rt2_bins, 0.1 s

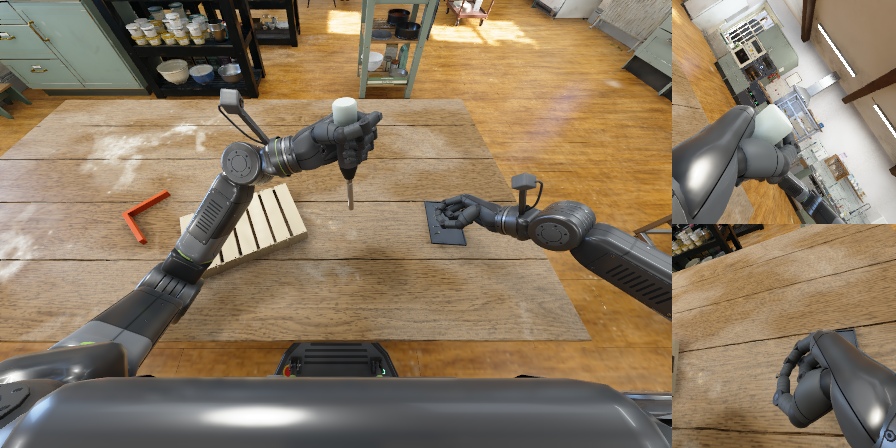R 407 -244 859, 0 78 -63, 94 -21 -26, 0, tips 19 41 106, 20 53 107, 7 45 63, -10 43 56, -22 41 51. L 371 -64 1120, -56 -80 23, -83 56 -9, 0, tips 35 -63 103, 20 -36 70, 6 -34 70, -9 -30 66, -21 -29 65. Base. Head 0 53. Camera 104 -2 1322, 53 0 -85, 0 -100 0

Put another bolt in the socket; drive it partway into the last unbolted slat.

0 127 134 133 141 125 133 255 128 128 128 128 128 128 128 128 128 128 128 128 128 128 128 125 112 136 121 126 132 255 128 128 128 128 128 128 128 128 128 128 128 128 128 128 128 128 128 128 128 128
